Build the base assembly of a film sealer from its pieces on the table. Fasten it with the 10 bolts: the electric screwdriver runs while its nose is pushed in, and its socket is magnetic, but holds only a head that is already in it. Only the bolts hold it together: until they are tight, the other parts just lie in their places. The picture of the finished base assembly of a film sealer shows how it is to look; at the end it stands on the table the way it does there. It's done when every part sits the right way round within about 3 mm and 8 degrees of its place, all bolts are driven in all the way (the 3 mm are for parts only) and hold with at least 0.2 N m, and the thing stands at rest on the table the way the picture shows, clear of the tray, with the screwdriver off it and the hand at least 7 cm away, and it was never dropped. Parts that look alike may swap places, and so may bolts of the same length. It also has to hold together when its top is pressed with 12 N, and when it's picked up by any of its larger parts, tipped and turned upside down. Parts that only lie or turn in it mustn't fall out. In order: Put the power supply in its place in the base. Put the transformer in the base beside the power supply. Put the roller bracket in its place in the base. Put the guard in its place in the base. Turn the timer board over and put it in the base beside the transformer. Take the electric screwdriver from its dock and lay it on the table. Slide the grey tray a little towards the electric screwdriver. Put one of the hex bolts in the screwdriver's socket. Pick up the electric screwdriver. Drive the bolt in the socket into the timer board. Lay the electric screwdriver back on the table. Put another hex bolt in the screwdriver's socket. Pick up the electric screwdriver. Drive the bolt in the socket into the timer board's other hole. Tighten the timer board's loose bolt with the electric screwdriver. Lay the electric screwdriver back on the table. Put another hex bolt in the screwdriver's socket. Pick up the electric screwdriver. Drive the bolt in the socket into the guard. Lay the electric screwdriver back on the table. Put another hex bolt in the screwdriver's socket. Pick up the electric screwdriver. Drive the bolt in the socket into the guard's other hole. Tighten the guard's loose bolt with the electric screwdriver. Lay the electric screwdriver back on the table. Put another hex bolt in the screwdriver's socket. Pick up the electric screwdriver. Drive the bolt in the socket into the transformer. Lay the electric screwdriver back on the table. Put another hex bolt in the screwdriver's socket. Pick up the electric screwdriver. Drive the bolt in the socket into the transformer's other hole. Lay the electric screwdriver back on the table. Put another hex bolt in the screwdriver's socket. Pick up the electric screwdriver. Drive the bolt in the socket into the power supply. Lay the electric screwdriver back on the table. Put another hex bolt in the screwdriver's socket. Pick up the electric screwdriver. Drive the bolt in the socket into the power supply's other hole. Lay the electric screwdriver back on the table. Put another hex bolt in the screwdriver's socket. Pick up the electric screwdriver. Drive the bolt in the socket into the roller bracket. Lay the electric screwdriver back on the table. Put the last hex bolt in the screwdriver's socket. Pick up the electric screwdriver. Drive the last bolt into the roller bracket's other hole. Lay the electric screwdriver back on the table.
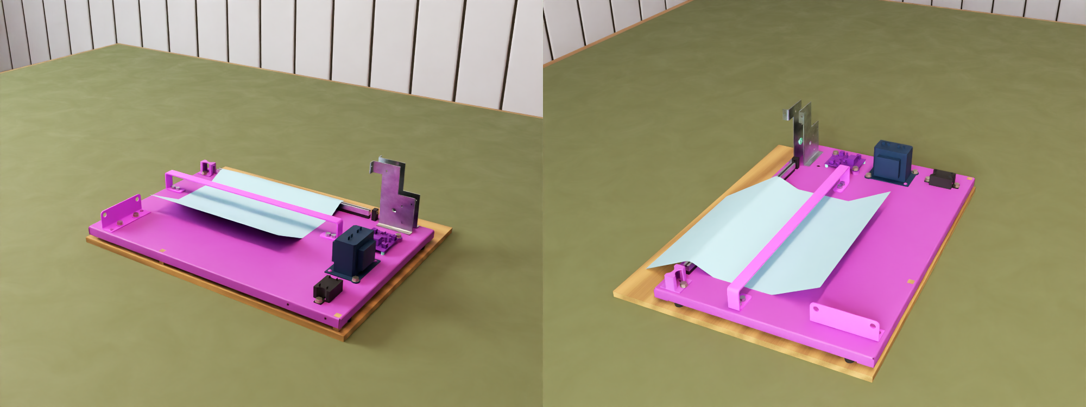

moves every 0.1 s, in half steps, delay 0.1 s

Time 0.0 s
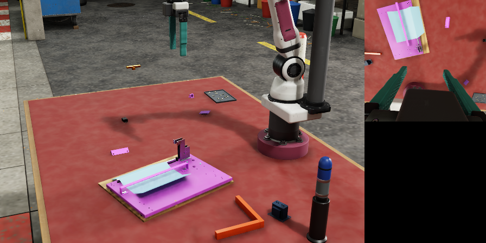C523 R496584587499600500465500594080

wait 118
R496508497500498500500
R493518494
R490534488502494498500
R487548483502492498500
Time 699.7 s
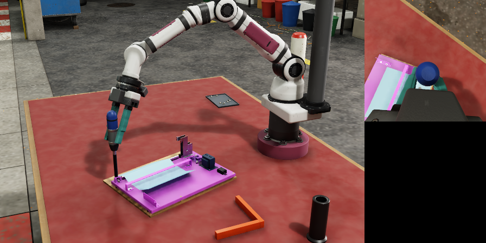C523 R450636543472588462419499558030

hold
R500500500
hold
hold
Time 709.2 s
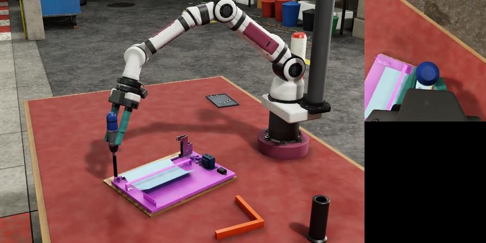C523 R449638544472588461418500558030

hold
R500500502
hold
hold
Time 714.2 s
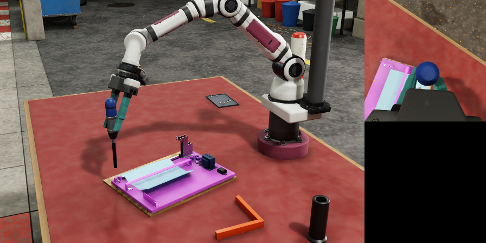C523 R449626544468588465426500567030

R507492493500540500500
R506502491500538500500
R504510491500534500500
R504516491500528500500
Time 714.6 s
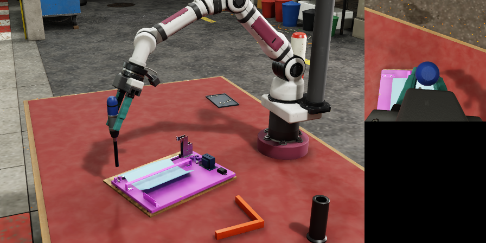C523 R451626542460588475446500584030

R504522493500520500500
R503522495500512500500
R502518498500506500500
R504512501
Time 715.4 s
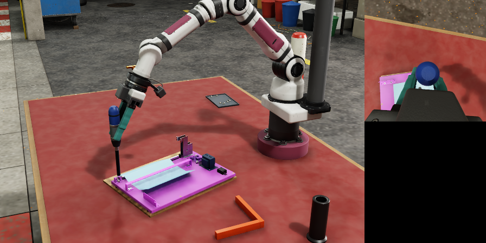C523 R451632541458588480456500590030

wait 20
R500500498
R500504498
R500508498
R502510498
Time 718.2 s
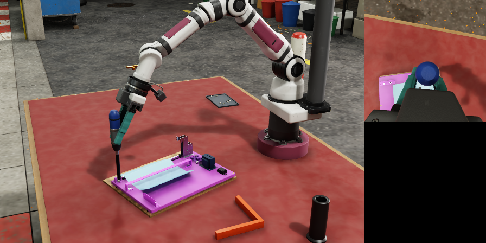C523 R452635540458588480456500590030

R497500504
hold
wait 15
R500500500
R500502500
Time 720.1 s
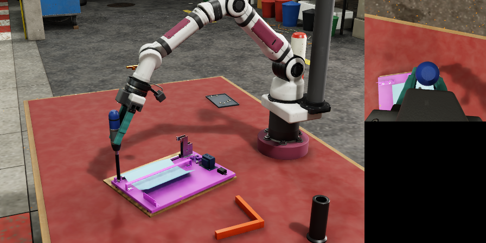C523 R451635541458588480456500590030

R500502500
R500502500
hold
hold
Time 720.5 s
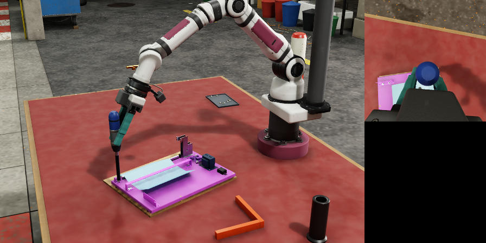C523 R451636541458588480456500590030

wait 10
R500502500
R500504502
R500504502
R502504500
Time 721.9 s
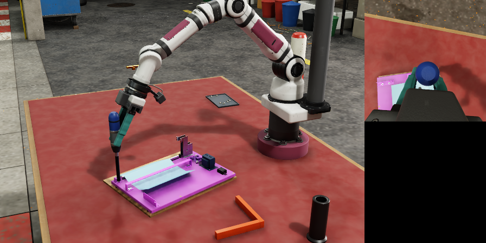C523 R451636541458588479456500590030

R502506500
hold
R502508502
hold
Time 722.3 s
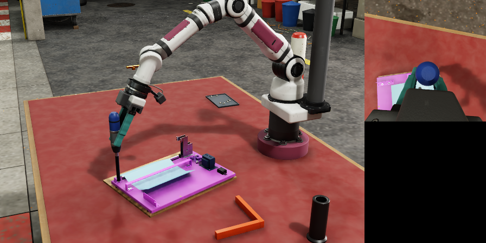C523 R451637541458588479456500590030

R500508502
R500508500
R500508498
hold
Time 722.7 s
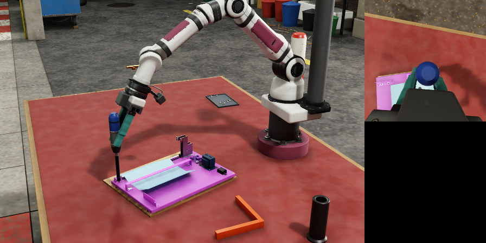C523 R451637541458588480456499590030

R500506498
R502508498
hold
R502508500
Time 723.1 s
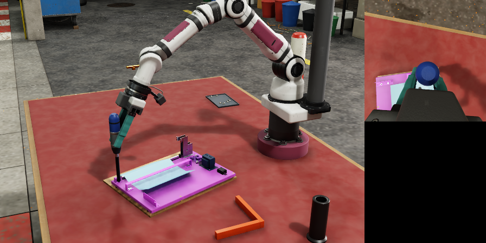C523 R451637541458588480456499590030

hold
R500508500
hold
R500508498
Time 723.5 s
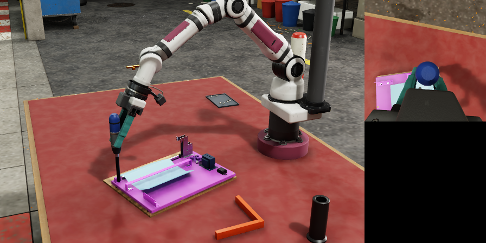C523 R451638541458588480456499590030

R500510498
hold
hold
hold
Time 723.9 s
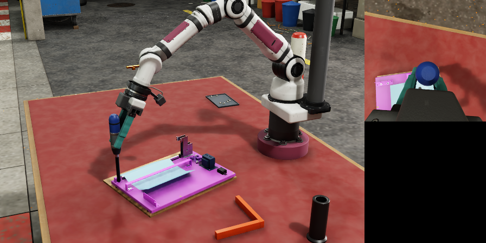C523 R451638541458588480456499590030

hold
hold
R500510500
hold
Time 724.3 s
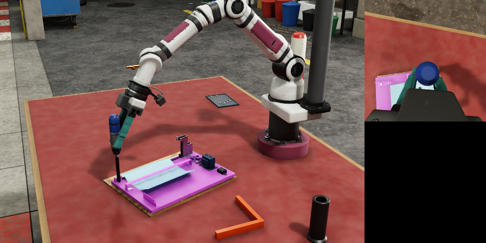C523 R451638541458588480456499590030

hold
hold
hold
hold
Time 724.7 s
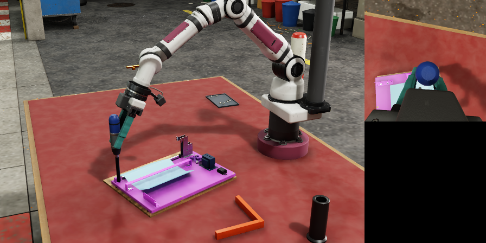C523 R451638541458588480456499590030

hold
hold
hold
hold
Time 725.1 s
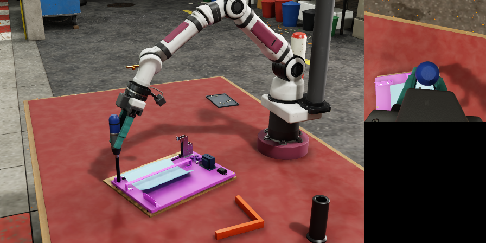C523 R451638541458588480456499590030

hold
hold
hold
hold
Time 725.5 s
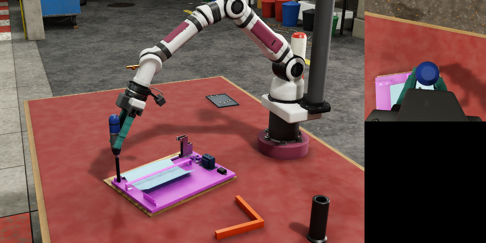C523 R451638541458588480455499589030

hold
hold
R500508498
R500510498
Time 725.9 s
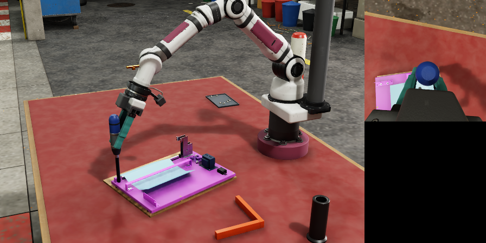C523 R451638541458588480456499590030

hold
R500510500
hold
hold
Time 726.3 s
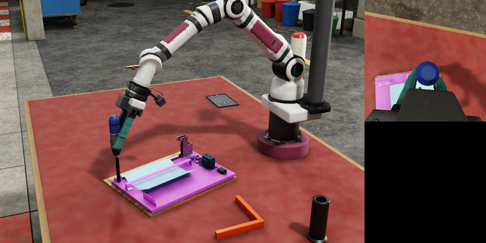C523 R451639541458588480456499590030

R500510498
hold
hold
hold
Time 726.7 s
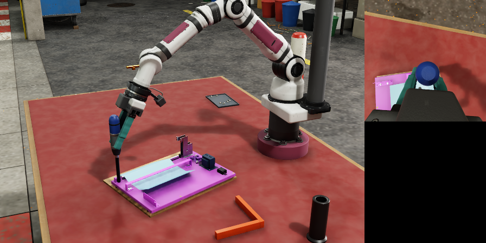C523 R451639541458588480456499590030

hold
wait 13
R502508500500498500500
R502504500500496500500
R502502500500494498500
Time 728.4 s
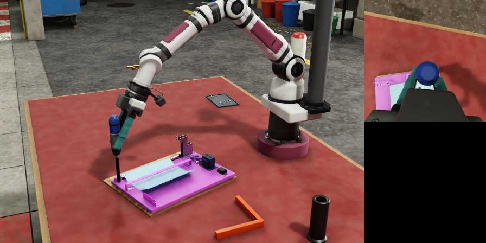C523 R451638541458588479455499589030

R500500500500492498500
hold
hold
R502502500
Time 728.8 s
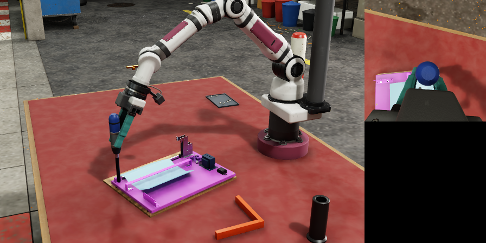C523 R451638541459588478451499587030

R502498500
R500496500
R500492502
R502490502
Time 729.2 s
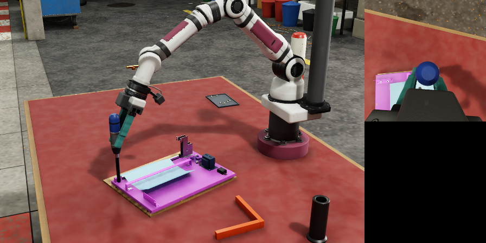C523 R451637541459589478451499587030

hold
R500498500
hold
hold
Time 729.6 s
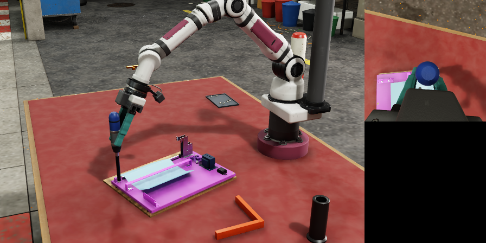C523 R451637541459589478451500587030

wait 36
R500496500
R500492500
R502486502
R503478505
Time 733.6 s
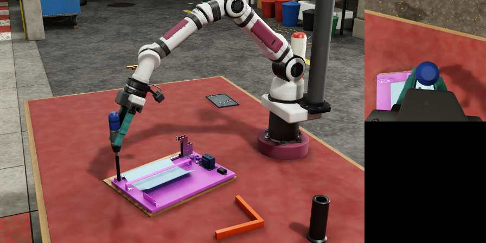C523 R451636541459589478451499587030

R505474515499506496500
R507474526498514489500
R510480541495522485500
R511486555494530480500
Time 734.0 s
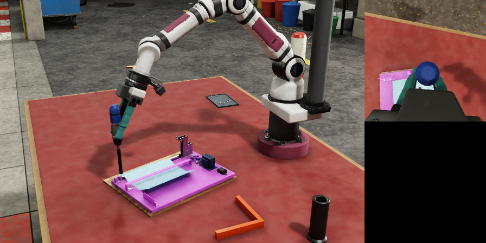C523 R453631545462590479457503590030

R515500575491538474500
R521510588488546469500
R526516593486550467500
R529516596484552468500
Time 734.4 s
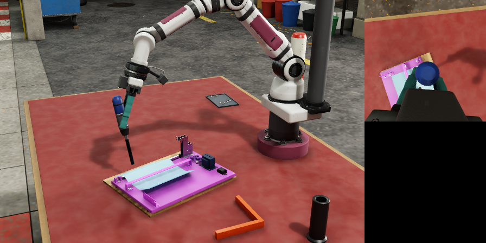C523 R456631561474595481487517598030

R535518597482552470500
R537518596480552469500
R538518594479552471500
R538518594479552473500
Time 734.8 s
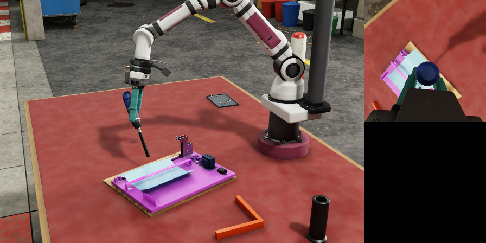C523 R463635581487596474528529591030

R538518592477552475500
R539518588474554476500
R545518587474554478500
R549516588475552481500
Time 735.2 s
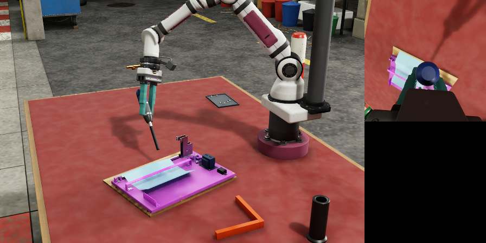C523 R471639600491591460565536567030

R552516584475554483500
R553516580473554484500
R551520578472554486500
R550524576472554486500
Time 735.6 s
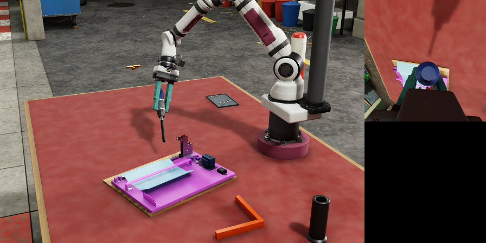C523 R482642618482583447588537529030

R552526574472554488500
R553526570471554490500
R555526571473556492500
R559526571473556494500
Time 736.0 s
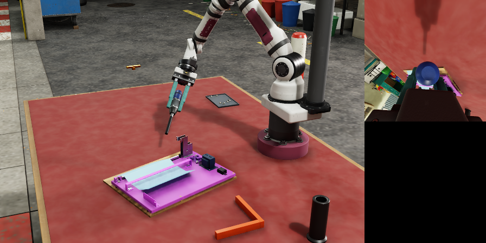C523 R493647633465573441593532484030

R562526568472556496500
R563528562472556496500
R560528555474556499500
R558526555474556499500
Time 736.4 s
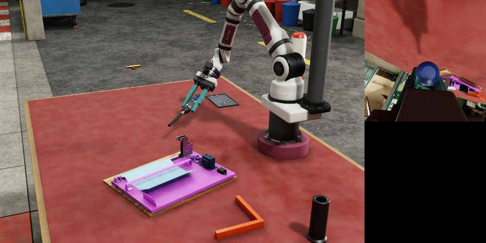C523 R505653648442561446578523442030

R558528555473556501500
R560530553475556501500
R556532546477552501500
R547534538481546502500
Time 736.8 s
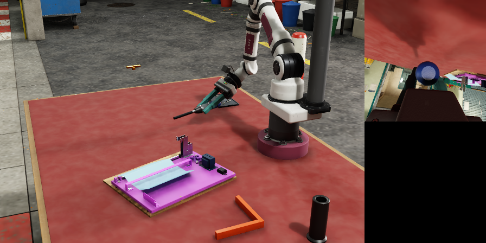C523 R519660660421550466544509411030

R537534528485536501500
R527534520490526500500
R514532513494516501500
R507528507496508499500
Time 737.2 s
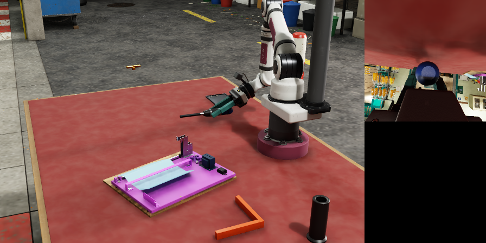C523 R525666665414547478526502403030

R502522502
R500516502
R500510502
R500506500
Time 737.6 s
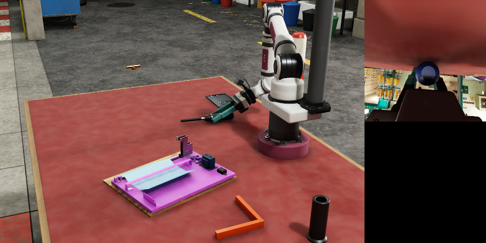C523 R525670666414547479524500403030

hold
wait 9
R500504500500500500514
R500504500500500500504
hold
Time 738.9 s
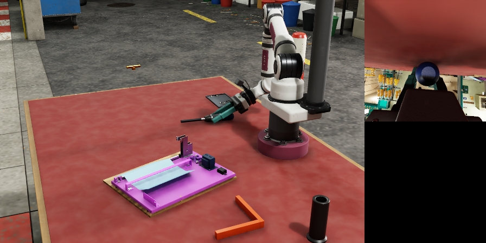C523 R525670666414546479524500403030

hold
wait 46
R500500500500500500509
hold
R498500500
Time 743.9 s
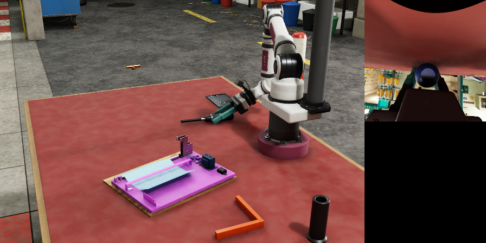C523 R525671666414546479524500403037

R498494500
R500484500
R502474500
R500466500500500500496
